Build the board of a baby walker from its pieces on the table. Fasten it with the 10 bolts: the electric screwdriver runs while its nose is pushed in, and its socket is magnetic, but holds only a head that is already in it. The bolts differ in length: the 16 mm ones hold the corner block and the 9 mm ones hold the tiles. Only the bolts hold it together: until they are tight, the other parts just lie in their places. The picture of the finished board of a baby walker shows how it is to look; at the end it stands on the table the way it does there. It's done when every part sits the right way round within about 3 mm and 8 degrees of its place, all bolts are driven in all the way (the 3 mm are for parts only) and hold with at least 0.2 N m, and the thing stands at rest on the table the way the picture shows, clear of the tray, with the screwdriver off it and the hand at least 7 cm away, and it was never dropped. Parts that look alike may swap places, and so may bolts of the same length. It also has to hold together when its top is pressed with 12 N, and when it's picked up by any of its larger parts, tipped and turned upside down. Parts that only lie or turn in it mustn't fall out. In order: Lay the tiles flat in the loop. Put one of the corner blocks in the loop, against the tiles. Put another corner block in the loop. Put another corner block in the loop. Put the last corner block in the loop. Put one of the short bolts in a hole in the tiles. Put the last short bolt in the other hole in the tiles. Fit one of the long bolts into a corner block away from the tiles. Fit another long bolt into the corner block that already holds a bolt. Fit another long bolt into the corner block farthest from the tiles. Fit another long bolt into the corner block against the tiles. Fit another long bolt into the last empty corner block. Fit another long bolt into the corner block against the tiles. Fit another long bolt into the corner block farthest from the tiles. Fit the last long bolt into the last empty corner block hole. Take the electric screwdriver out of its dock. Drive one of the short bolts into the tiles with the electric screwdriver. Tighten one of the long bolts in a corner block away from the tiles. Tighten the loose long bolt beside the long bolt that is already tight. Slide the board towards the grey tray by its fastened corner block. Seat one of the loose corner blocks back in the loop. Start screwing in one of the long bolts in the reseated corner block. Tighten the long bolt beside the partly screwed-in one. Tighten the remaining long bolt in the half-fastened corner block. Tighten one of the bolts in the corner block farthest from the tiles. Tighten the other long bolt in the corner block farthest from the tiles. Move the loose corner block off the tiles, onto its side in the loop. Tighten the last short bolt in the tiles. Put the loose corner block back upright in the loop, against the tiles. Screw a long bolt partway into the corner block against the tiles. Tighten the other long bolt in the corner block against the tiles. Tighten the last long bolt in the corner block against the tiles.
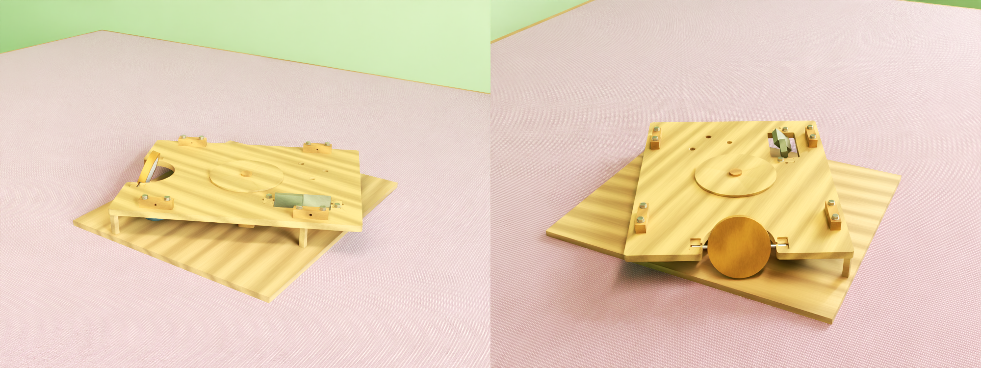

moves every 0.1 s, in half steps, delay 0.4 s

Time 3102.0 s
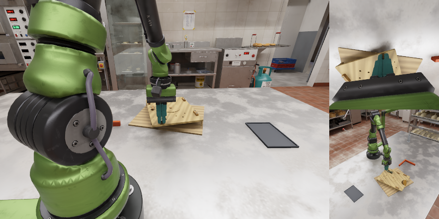C526 R491573367500600500400500492005e477457318

R499500499501508501500
R499502499501516501500
R497502500500524500500
R497502500500530500500
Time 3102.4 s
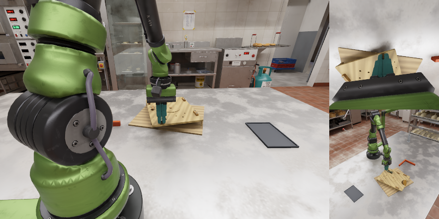C526 R491573367500600500400500493005e477457318

R497502500500532500500
R497500500500532500500
R496500499500532500500
R496500499499532501500
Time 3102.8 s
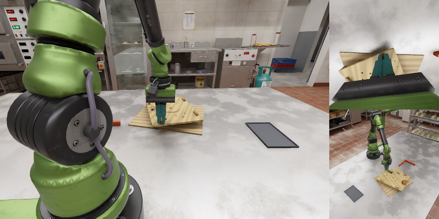C526 R491573367500600500400500506005e476457318

R496500499499532501500
R497500497500532500500
R497500500500532500500e503500500
R497502500499532501500
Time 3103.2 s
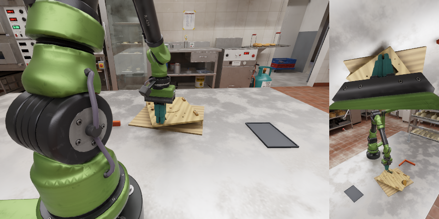C526 R491573368500600501404500529005e475457318

R497502500499530501500
R497502500500530500500
R497502500500532500500
R497502500500532500500
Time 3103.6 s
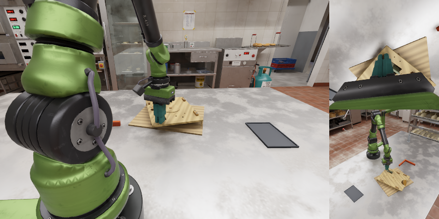C526 R490573368500600500414500551005e474457318

R499500501499530501500
R499500501499530501500
R499500501500532500500
R499500501500532500500
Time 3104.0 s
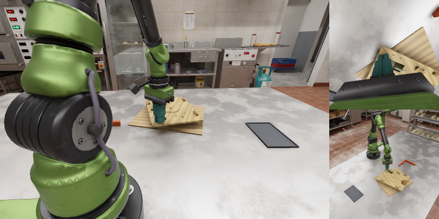C526 R490573368500600501428500569005e474457319

R499500501500532500500
R499500501500532500500
R499500501500530500500
R499500501500528500500
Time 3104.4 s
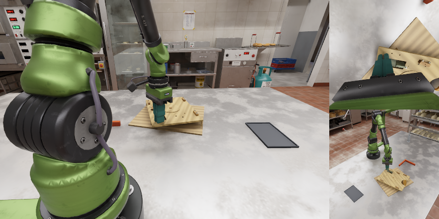C526 R489573368500600500446499584005e473457319

R499500501499522499500
R497500500499514499500
R497500500500506500500
hold
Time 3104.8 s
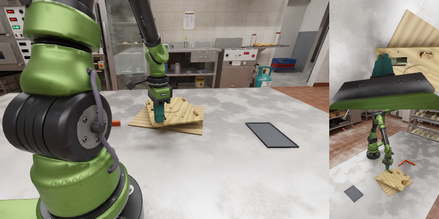C526 R489573369500600501466499594005e471457320

hold
hold
R499500499499500501514
R499500499499500501508
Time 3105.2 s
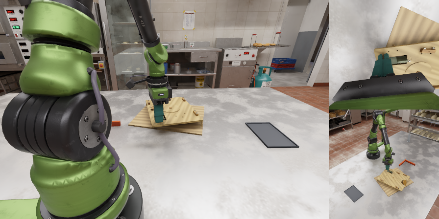C526 R489573369500600500475500597005e471457320

hold
hold
R500500500500498500497
hold
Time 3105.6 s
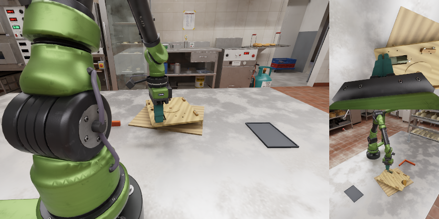C526 R489573369500600500476500597005e471457320

hold
R501500501500494500500
R503500500500488500500
R503500497500478500497
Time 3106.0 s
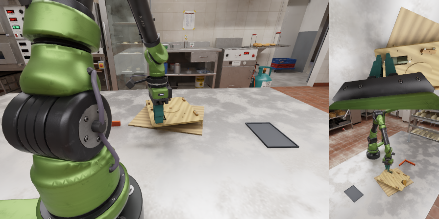C526 R489573369500600500475500597013e471457320

R503500497500468500500
R501500499500464500500
R501500499501462501500
R501500496501462501500
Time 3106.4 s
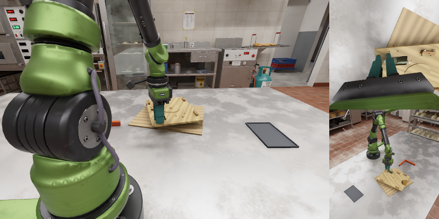C526 R489573369500600500469500595016e471457320

R501500496500462500500
R501500499500462500500
R501500499500462500500
R503500500500464500500
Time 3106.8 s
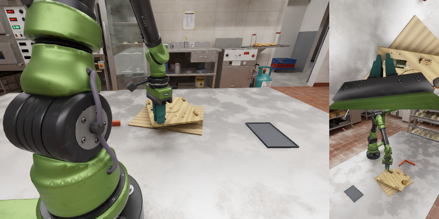C526 R489573368499600500445499583013e472457320

R503500500500464500500
R504500498500462500500
R503500497500462500500
R503498500500462500500
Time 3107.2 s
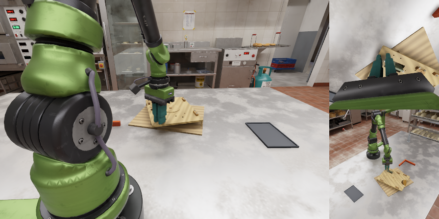C526 R490573368499600500424499565013e474457319

R503498500500464500500
R503500500500464500500
R501500499500462500500
R503500500500462500500
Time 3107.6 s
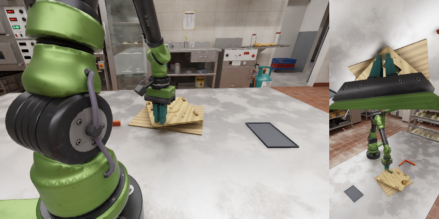C526 R490573367499600500409499541013e475457318

R504500498500464500500
R503502500500468500500
R500502500500476500500
R500500500500486500500
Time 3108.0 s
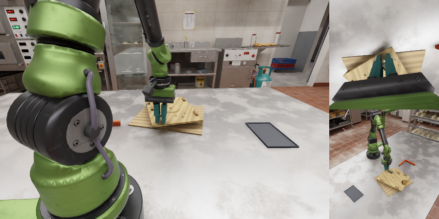C526 R491573367499600500401499514013e476457318

hold
hold
hold
hold
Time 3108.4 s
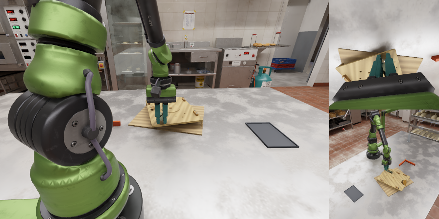C526 R491573367499600500400499493013e477457318

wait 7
R500500500500500500497
hold
hold
R500500500500500500497
hold
hold
R500500500500500500497
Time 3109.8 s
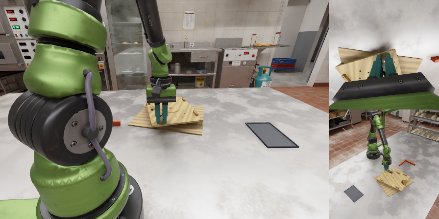C526 R491573367499600500400499492010e477457318

hold
hold
R500500500500500500506
hold
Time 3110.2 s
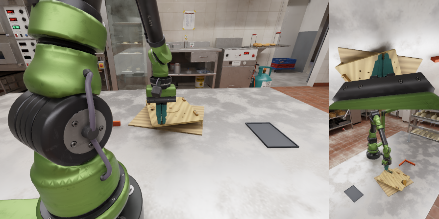C526 R491573367499600500400499492006e477457318

hold
hold
hold
hold
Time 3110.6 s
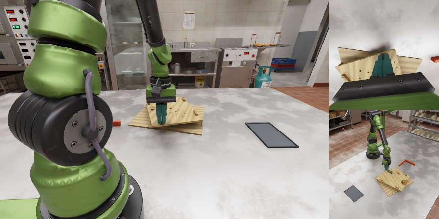C526 R491573367499600500400499492005e477457318

hold
hold
hold
hold
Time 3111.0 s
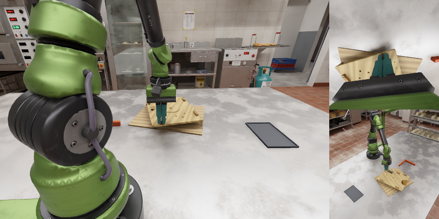C526 R491573367499600500400499492005e477457318

hold
R500502500
R501502501
R501502501500504500500
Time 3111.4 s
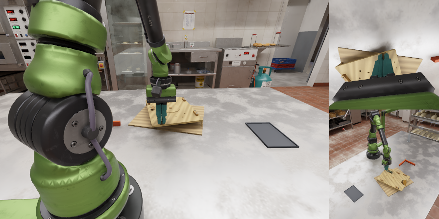C526 R491573367499600500400499492005e477457318

R500502500501512499500
R499502501501522499500
R499502501500528500500
R499502501500530500500
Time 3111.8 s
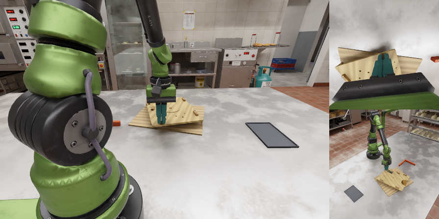C526 R491573367499600500400499492005e477457318

R499502501500532500500
R499502501500532500500
R500502500500532500500
R501502501500532500500
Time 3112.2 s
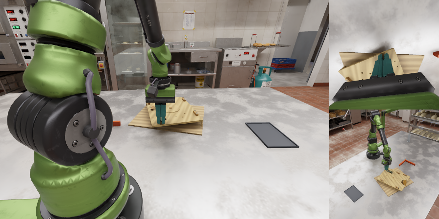C526 R491573367500600500400500504005e477457318

R500502503500532500500
R499502501501532499500
R499502501501532499500
R499502501500532500500
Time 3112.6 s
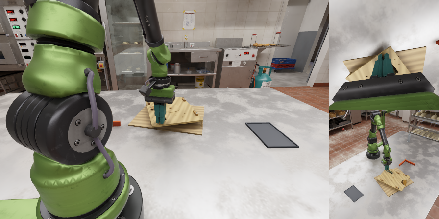C526 R490573367499600500404500529005e475457318

R499502501500532500500
R500502503500530500500
R500502503500530500500
R500502503500532500500
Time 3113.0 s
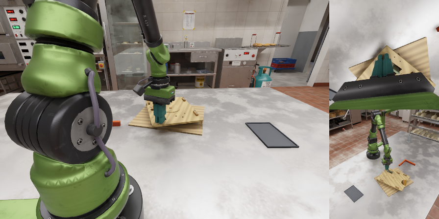C526 R490573368500600500414500550005e474457319

R500502503500532500500
R500502503500532500500
R500500503500532500500
R500500503500532500500
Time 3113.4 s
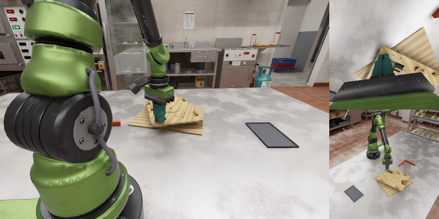C526 R490573368500600500427500569005e473457319

R500502503500532500500
R500502503501530499500
R500502503501530499500
R499502501500526500500
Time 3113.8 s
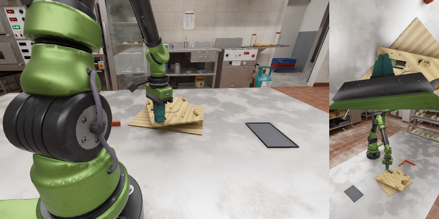C526 R489573368499600500445500584005e472457320

R499502501500520500500
R500502500500512500500
R500502500
R500502500500500500500
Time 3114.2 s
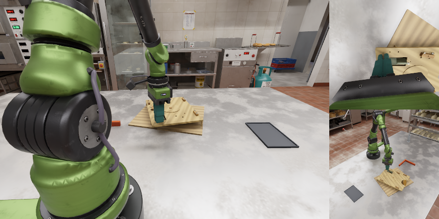C526 R489573369500600500466500594005e471457320

hold
hold
R500502500500498500515
R500502500500498500508
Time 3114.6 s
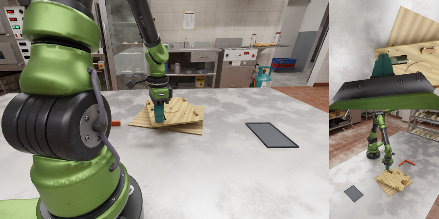C526 R489573369500600500476500597005e470457321

hold
R500502500500500500500
R500500500500500500497
R501498499500492500500
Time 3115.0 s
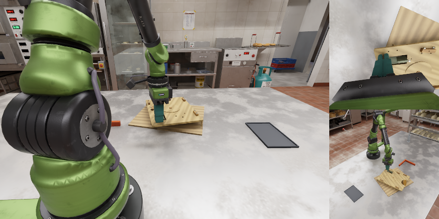C526 R489573369500600500475500597005e470457321

R500498497500484500500
R500498497500474500496
R500500497500466500500
R500500497500462500500
